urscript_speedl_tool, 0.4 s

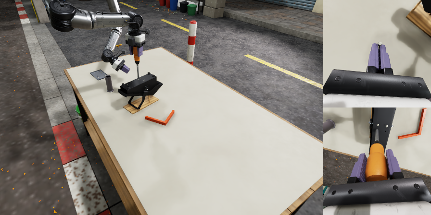R -140 447 1089, 0 100 0, 89 0 -46, 37. L -249 687 1346, 80 57 -19, -23 0 -97, 2. Base. Camera 788, 0 61 80, 100 0 0

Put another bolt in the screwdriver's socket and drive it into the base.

speedl(in_tool([0.060, -0.066, -0.050, 0.00, 0.00, -0.02]), a=5) # right
rq_move(255) # right
speedl(in_tool([0.000, 0.000, 0.000, 0.00, 0.00, 0.00]), a=5) # left
rq_move(254) # left
set_base([0.000, 0.000, 0.000])
